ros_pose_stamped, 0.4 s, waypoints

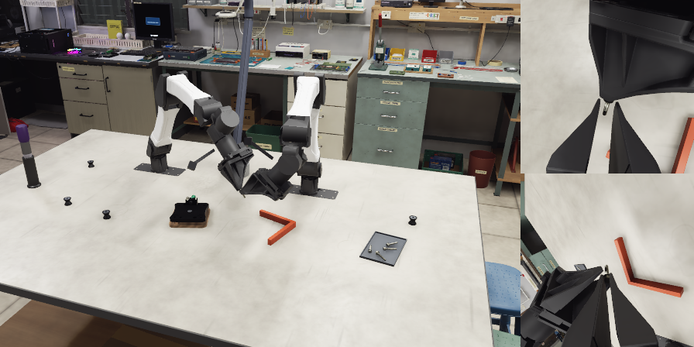R 405 170 159, 26 64 -72, -34 -64 -69, 7. L 407 192 151, 24 -61 -76, -93 9 -36, 17. Camera 1578 656 777, -86 -30 -41, -33 94 -1
right_pose: {position: {x: 0.4045, y: 0.1700, z: 0.1590}, orientation: {x: -0.904, y: 0.210, z: -0.056, w: 0.368}}
right_gripper: {position: 0.0070}
left_pose: {position: {x: 0.4068, y: 0.1923, z: 0.1506}, orientation: {x: 0.588, y: -0.730, z: 0.332, w: 0.103}}
left_gripper: {position: 0.0173}

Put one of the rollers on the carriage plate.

right_pose: {position: {x: 0.4041, y: 0.1703, z: 0.1590}, orientation: {x: -0.904, y: 0.210, z: -0.055, w: 0.368}}
right_gripper: {position: 0.0000}
left_pose: {position: {x: 0.4019, y: 0.1948, z: 0.1515}, orientation: {x: 0.585, y: -0.735, z: 0.327, w: 0.107}}
